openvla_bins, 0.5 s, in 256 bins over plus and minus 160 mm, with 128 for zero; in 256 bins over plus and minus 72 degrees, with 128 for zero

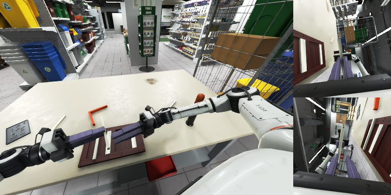R -126 168 405, -89 28 -37, 0 79 61, 30. L -186 143 412, 88 -22 42, 7 -81 -58, 12. Base. Head -28 38. Camera 526, 0 -79 -61

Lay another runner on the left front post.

138 140 66 118 116 143 59 117 97 105 118 116 143 0 128 128 128 128 128
